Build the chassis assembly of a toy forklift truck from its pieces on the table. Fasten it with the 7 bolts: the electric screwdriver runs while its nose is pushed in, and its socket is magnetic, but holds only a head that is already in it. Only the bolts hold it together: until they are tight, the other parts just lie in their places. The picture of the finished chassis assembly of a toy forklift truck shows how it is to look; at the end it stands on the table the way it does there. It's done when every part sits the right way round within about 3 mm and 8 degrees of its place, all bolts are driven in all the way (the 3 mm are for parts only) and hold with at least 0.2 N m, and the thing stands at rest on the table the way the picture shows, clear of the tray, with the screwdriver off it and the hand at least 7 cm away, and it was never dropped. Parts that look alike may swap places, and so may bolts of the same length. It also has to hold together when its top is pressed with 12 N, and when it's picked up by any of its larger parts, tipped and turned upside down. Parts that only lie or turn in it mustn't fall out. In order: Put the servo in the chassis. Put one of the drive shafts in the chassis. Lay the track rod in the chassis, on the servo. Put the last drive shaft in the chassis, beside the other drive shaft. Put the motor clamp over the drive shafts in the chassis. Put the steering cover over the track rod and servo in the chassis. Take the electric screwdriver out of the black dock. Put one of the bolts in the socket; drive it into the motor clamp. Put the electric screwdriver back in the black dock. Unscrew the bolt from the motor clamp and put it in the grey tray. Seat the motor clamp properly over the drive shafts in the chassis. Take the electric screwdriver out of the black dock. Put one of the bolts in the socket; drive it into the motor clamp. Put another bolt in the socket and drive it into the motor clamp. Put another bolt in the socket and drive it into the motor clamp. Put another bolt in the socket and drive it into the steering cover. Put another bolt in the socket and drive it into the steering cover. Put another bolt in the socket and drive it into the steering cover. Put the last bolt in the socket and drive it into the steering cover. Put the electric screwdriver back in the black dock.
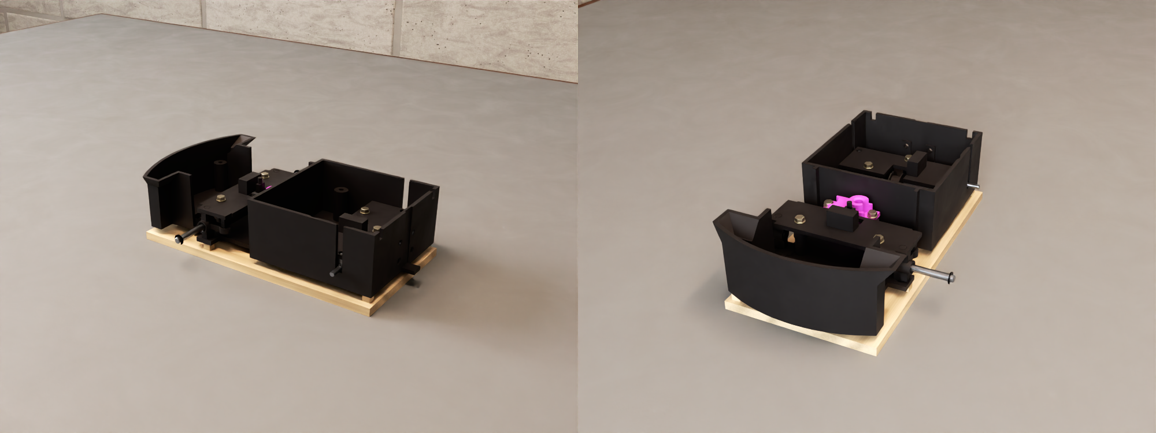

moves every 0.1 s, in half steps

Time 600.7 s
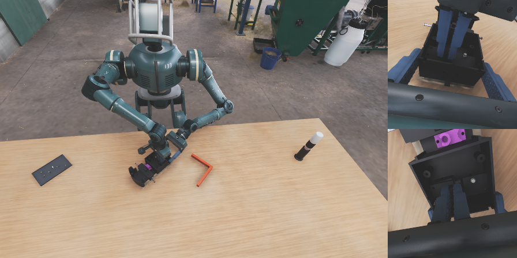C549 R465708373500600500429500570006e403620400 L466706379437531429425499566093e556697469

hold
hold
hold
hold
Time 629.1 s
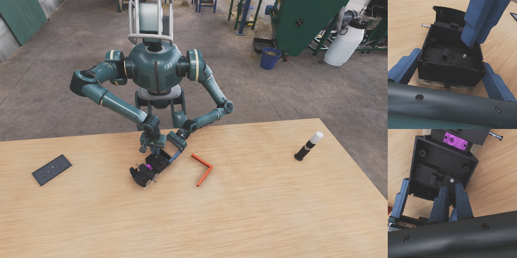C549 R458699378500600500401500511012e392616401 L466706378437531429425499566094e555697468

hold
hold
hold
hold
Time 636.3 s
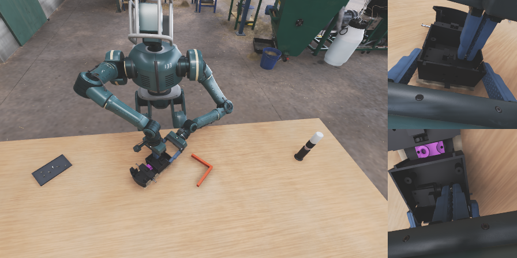C549 R458708378500600499421500561004e396617400 L466706378437531429425499566094e555697468

hold
hold
hold
R500514500
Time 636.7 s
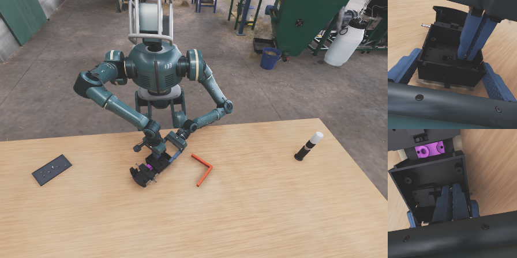C549 R458708378500600499421500561004e396617400 L466706378437531429425499566094e555698468

hold
R500516500
R500518500
R500522500
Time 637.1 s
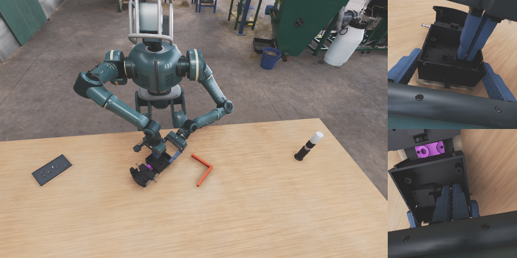C549 R458708378500600499421500561004e396617400 L466706378437531429425499566094e555697468

R498524501
hold
R498526501
R498528501
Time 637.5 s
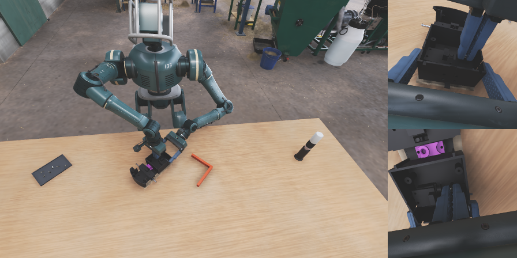C549 R458708378500600499421501561004e396617400 L466706378437531429425499566094e555698468

hold
hold
hold
hold
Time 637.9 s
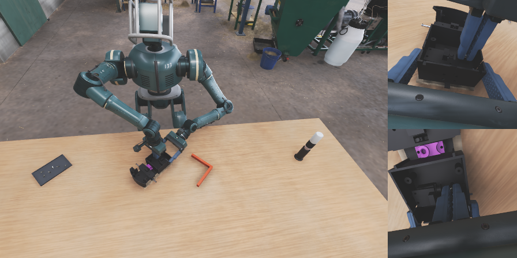C549 R458708378500600499421501561004e396617400 L466706378437531429425499566094e555698468

hold
R498528501503496501500
R498528501503488501500
R498526501502484499500
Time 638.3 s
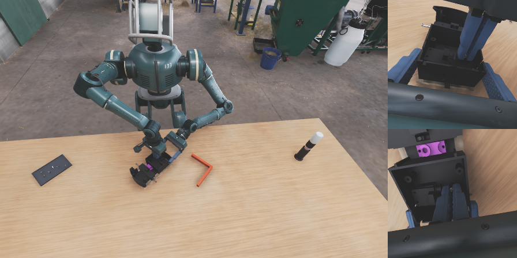C549 R458708378500600499419500559004e396618400 L466706378437531429425499566094e555698468

R498526501500482500500
R500526500501482502500
R500526500501482502500
R500526500500482500500
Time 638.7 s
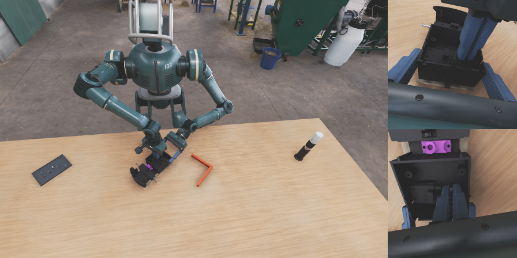C549 R458708378500600499413500549004e396618400 L466706378437531429425499566094e555698468

R500526500502480499500
hold
hold
R500526500500496500500
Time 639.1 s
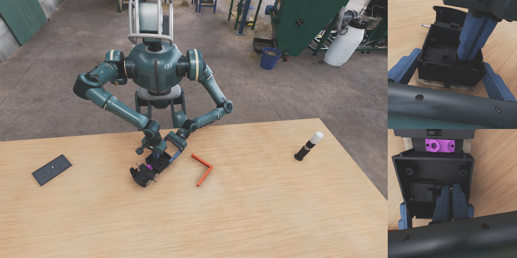C549 R458708378500600499409501542004e395619400 L467706379438531428425499566094e555698469

hold
hold
hold
R500526500503494501500
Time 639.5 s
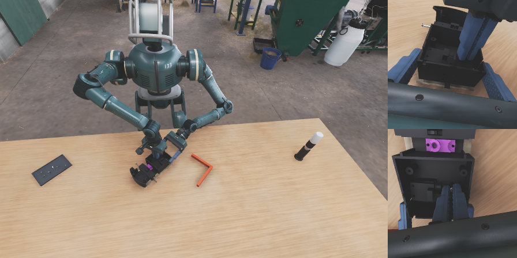C549 R458708378500600499409501541004e395619400 L467706379438531428425499566094e555698469

R500526500503486501500
R500526500500480500500
R500526500500478500500
R500526500500480500500
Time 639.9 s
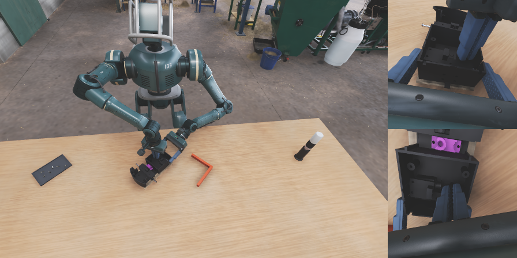C549 R458708378500600499405500531005e395619400 L467706379438531428424499565094e555698469

R500526500500480500500
R500526500500478500500
R500526500501478502500
R500526500503484501500
